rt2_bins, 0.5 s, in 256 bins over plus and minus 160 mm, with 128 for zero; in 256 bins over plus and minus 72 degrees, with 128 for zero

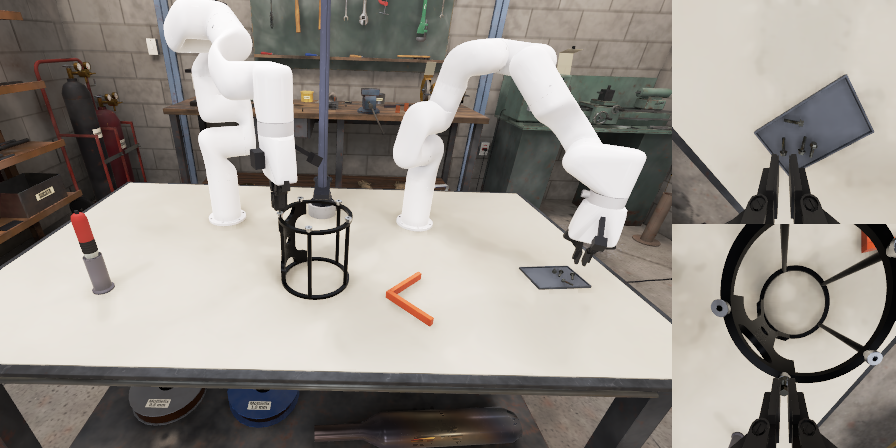R 411 -85 236, 0 0 -100, 86 50 0, 7. L 379 700 84, 0 0 -100, -47 -88 0, 10. Camera 1145 40 559, -89 1 -46, 0 100 3

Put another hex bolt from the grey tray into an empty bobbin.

0 128 128 126 128 128 128 254 128 128 128 128 128 128 227
